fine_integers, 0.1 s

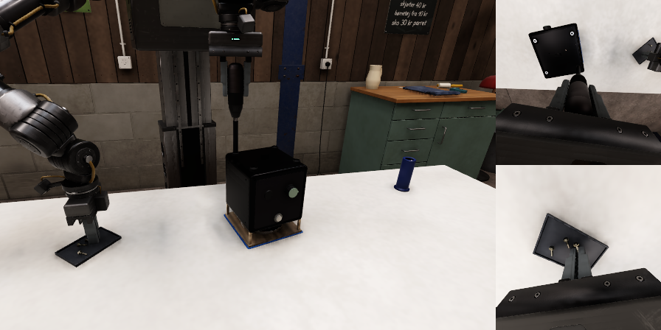R 365 -341 15, 0 0 -100, -98 19 0, 3. L 399 5 345, 1 0 -100, -37 -93 0, 35. Base. Camera 1010 -241 447, -83 38 -40, 41 91 2
36461,-34057,1519,-19949,24247,33,267,39906,462,34486,-30832,5934,-121,3540,0,0,0

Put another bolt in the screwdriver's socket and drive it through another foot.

36517,-34063,1483,-19933,24249,35,0,39954,483,34043,-30856,5941,-111,22,-12,-2,1
